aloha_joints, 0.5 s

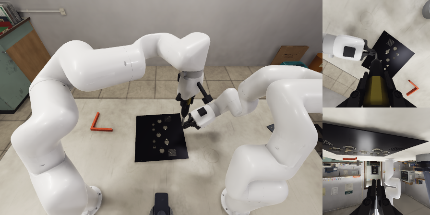R joints -2 17 0 133 61 81 28, 398 -134 119, -32 87 -37, -94 -35 0, 2. L joints 44 15 11 84 -3 82 93, 388 -110 316, -1 0 -100, -62 78 0, 33. Camera -82 0 806, 66 0 -75, 0 -100 0
[0.763, 0.257, 0.197, 1.471, -0.046, 1.425, 1.629, 0.37, -0.029, 0.305, 0.007, 2.317, 1.068, 1.417, 0.483, 0.02]

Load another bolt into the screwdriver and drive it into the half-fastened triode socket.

[0.763, 0.257, 0.197, 1.467, -0.046, 1.428, 1.629, 0.00, -0.030, 0.294, 0.007, 2.319, 1.067, 1.422, 0.491, 0.00]
